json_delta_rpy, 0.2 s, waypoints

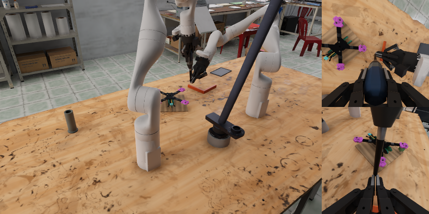R 427 -204 851, -19 74 -64, 94 32 9, 2. L 407 -147 1008, 8 -20 -98, 35 -91 22, 34. Camera -542 664 1433, 72 -47 -52, -55 -84 0

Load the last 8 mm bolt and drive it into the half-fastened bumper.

{"right": {"position": {"x": -1.0, "y": -0.6, "z": -0.1}, "rotation": {"roll": -1.0, "pitch": 4.0, "yaw": -1.1}, "grip": 0.00}, "left": {"position": {"x": -0.7, "y": -0.4, "z": 0.2}, "rotation": {"roll": -0.1, "pitch": 0.6, "yaw": -0.2}, "grip": 0.28}}
